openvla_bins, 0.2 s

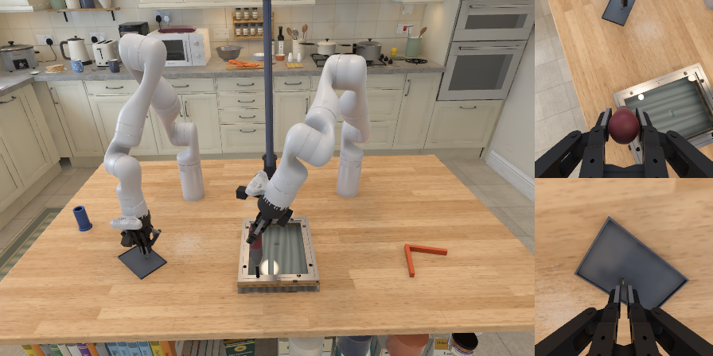R -404 230 1092, 2 86 52, -100 -3 8, 8. L -32 147 885, -39 70 59, 33 -50 80, 34. Camera 798, -2 -86 -52

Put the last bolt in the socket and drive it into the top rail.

129 133 131 128 131 130 27 128 128 128 128 128 128 1
